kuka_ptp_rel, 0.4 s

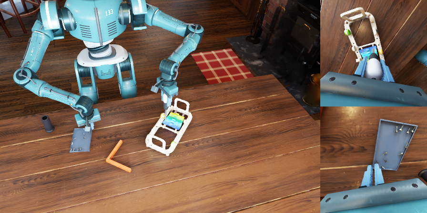R joints 58 29 -81 87 70 -88 47, 427 -130 51, -17 -3 -98, 17 -99 0, 7. L joints 77 51 -81 97 82 -90 -26, 480 255 201, 0 0 -100, -95 -31 0, 34. Torso joints 441. Base. Camera 1309 -23 1074, -66 20 -72, 26 96 2

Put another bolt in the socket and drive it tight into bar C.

R: PTP_REL {A1 2.01, A2 4.80, A3 -4.18, A4 5.08, A5 -3.81, A6 3.73, A7 -34.06}
R: GRIP(8.7)
L: PTP_REL {A1 -0.31, A2 -0.09, A3 -0.14, A4 -0.18, A5 -0.24, A6 0.36, A7 -0.07}
L: GRIP(0.0)
